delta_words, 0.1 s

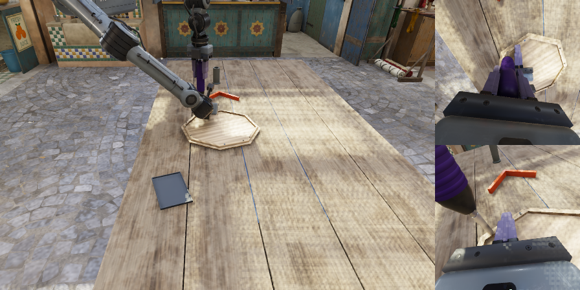R -29 558 1179, 13 44 89, 99 0 -14, 0. L -69 398 1171, -1 100 -1, 92 0 -40, 33. Base. Camera 595, 0 54 84, 100 -1 0

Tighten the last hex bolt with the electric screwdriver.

R left 3 down 5 tipnear 1 L left 1 down 3 tipaway 0 close 32
